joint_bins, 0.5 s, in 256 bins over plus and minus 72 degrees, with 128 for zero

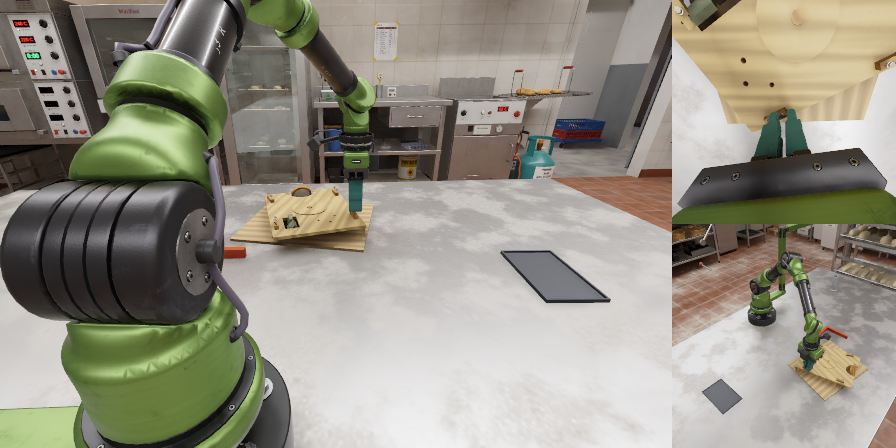R joints 5 45 -26 82 2 68 40, 466 -183 60, 0 0 -100, 100 -7 0, 11. Camera -174 -122 314, 90 -2 -43, -3 -100 -1

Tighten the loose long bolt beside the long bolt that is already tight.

139 126 146 126 114 126 68 31
